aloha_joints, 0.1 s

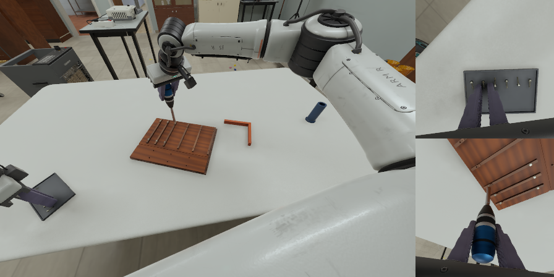R joints 101 18 -99 74 -100 62 -137, 665 -41 174, 51 17 -85, -31 95 0, 37. L joints 47 66 -49 95 74 -92 -22, 445 417 15, 0 0 -100, 72 70 0, 12. Torso joints 287. Base. Head -20 50. Camera 142 -26 492, 60 -22 -77, -34 -94 0
[0.829, 1.152, -0.857, 1.666, 1.298, -1.611, -0.393, 0.09, 1.755, 0.315, -1.731, 1.293, -1.742, 1.085, -2.392, 0.29, 0.287, 0.000, 0.000, 0.000, -0.348, 0.874]

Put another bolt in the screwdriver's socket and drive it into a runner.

[0.827, 1.152, -0.858, 1.666, 1.298, -1.608, -0.393, 0.00, 1.756, 0.310, -1.732, 1.294, -1.744, 1.087, -2.387, 0.21, 0.287, 0.000, 0.000, 0.000, -0.348, 0.874]
